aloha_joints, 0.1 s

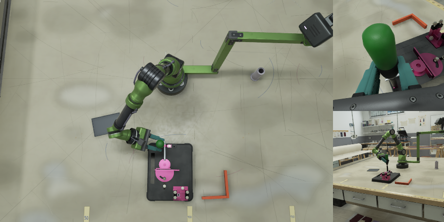R joints 28 25 -12 113 24 101 5, 349 -57 160, 21 82 -53, 97 -25 0, 36. Camera 417 -34 1364, -18 1 -98, 0 100 1
[0.491, 0.440, -0.206, 1.972, 0.422, 1.769, 0.086, 0.38]

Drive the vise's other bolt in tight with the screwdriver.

[0.486, 0.440, -0.210, 1.976, 0.422, 1.750, 0.092, 0.22]
